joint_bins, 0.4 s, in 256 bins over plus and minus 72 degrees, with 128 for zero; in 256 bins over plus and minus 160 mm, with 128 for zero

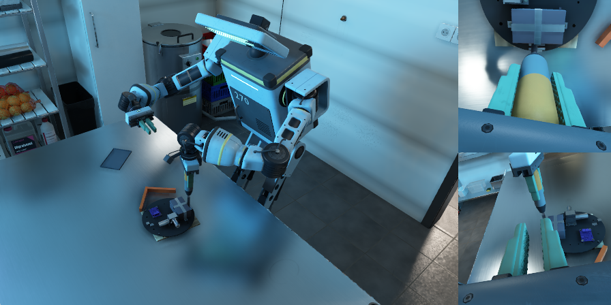R joints 63 40 -36 88 125 -68 110, 528 -137 255, 0 98 -19, 100 0 0, 15. L joints 95 29 -75 92 74 -96 -140, 531 136 170, 4 0 -100, -34 -94 -1, 34. Torso joints 448. Base. Camera 1127 1029 1113, -53 -60 -60, -77 64 5

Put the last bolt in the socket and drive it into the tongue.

128 128 128 128 128 128 128 36 128 128 128 128 128 128 128 0 128 128 128 128
